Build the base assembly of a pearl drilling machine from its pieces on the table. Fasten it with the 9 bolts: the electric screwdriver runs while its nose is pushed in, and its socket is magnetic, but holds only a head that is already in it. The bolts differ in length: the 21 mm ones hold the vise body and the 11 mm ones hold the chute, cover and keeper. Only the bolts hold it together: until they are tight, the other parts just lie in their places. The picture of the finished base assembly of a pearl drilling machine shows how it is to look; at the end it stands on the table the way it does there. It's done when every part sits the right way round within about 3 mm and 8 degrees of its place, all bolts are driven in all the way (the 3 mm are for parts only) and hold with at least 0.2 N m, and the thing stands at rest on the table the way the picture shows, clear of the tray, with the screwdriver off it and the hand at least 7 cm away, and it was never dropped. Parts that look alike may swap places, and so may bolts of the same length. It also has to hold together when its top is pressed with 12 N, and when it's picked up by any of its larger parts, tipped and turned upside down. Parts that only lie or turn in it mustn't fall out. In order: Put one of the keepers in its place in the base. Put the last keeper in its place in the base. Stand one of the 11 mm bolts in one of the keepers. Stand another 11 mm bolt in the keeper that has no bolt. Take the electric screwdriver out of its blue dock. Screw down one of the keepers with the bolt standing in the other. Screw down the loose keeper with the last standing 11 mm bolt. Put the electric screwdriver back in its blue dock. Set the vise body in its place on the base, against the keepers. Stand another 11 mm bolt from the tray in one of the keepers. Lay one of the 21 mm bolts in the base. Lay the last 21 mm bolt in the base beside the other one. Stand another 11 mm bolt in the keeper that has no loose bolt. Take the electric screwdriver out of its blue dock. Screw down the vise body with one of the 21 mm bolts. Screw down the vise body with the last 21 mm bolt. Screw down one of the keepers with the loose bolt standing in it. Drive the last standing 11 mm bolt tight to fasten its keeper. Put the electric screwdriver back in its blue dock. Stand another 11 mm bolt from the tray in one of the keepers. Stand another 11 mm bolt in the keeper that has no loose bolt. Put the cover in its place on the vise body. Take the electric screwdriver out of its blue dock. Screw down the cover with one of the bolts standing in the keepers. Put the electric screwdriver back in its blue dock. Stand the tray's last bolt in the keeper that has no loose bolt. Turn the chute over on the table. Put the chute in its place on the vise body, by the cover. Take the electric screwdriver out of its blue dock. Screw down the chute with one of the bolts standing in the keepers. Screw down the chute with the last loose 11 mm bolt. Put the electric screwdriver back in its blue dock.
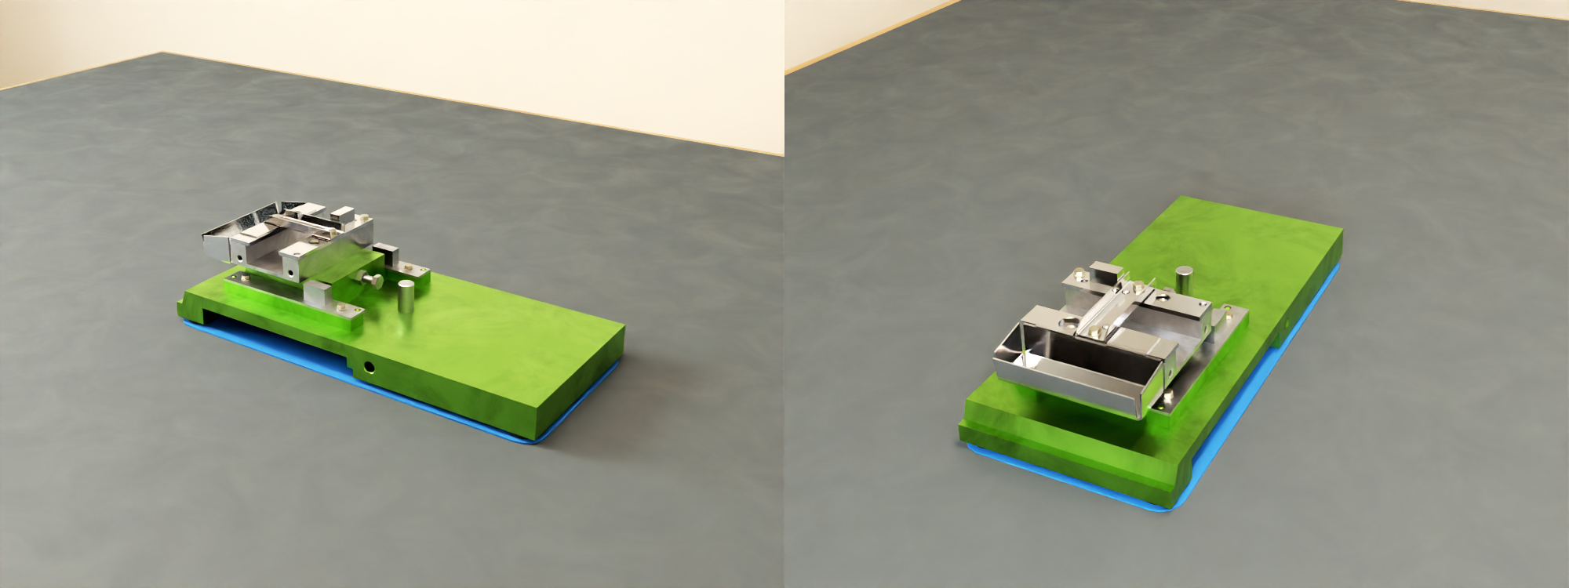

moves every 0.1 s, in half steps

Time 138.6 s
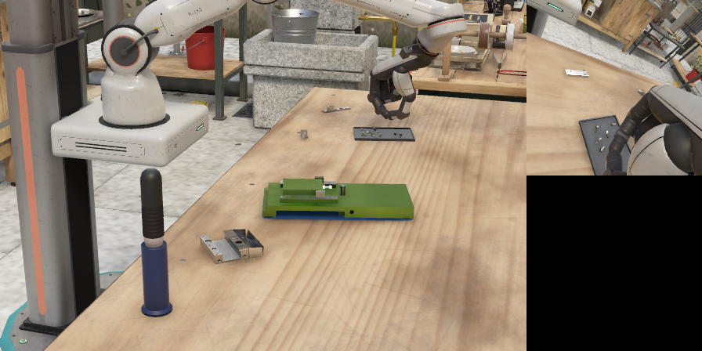C519 R581649760502600504439498579000t525557654i527574656m509564589r486561579l469559572e505562746

R493488460511536500500
R491488464510536502500
R489488465510536502500
R489488465510536502500
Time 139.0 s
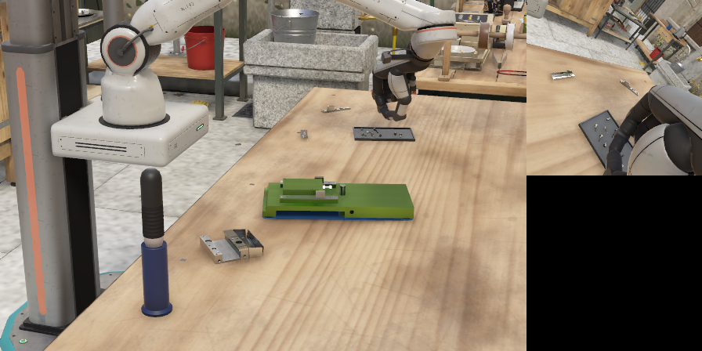C519 R580647753503599510460492591000t525557654i527574656m509564589r486561579l469559572e499555739

R490490468508536501500
R490490468508536501500
R492490468508534501500
R492492466508534501500
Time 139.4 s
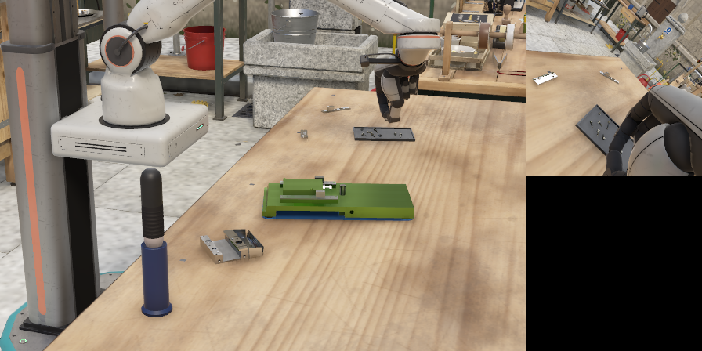C519 R578645746505599516489484598000t525557654i527574656m509564589r486561579l469559572e493548734

R492494468507536503500
R491494470507538503500
R489492474508536501500
R488490471508536501500
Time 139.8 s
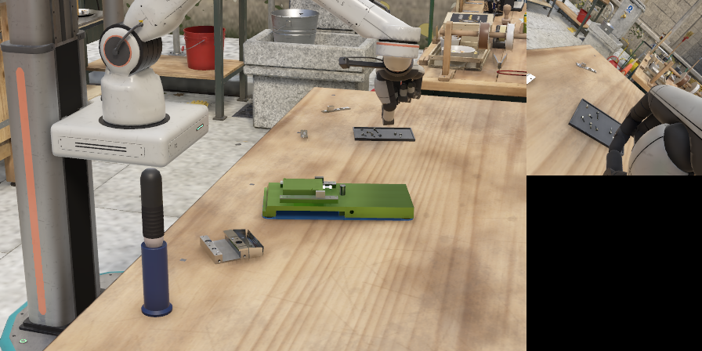C519 R577644740508598520517478596000t525557654i527574656m509564589r486561579l469559572e486543730

R488490471506536502500
R488492471505536504500
R487494473506536502500
R486494472506536502500
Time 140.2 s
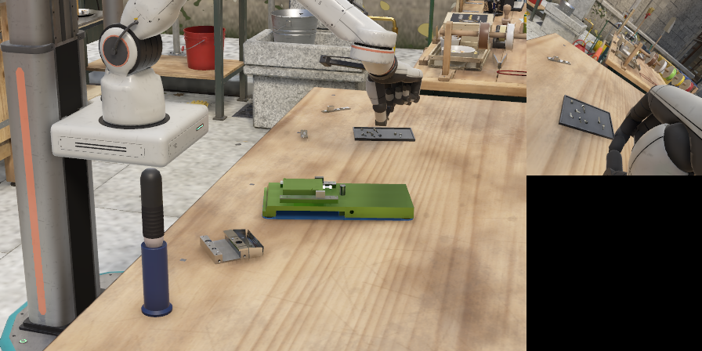C519 R575643734511597523544475586000t525557654i527574656m509564589r486561579l469559572e479537729

R486494472503536503500
R487492473503536503500
R486492470503536503500
R485492470501536503500
